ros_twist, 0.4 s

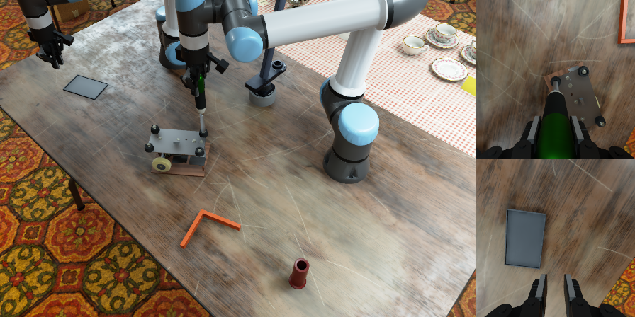R 502 -518 950, 0 0 -100, 88 47 0, 19. L 340 36 1065, 0 -1 -100, 96 27 0, 31. Camera 925 739 1859, -46 -43 -78, -68 73 0

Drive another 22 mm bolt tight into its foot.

right_twist: {linear: {x: 0.000, y: 0.000, z: 0.000}, angular: {x: 0.00, y: 0.00, z: 0.00}}
right_gripper: {position: 0.019}
left_twist: {linear: {x: 0.068, y: -0.088, z: 0.101}, angular: {x: 0.00, y: -0.01, z: 0.00}}
left_gripper: {position: 0.001}
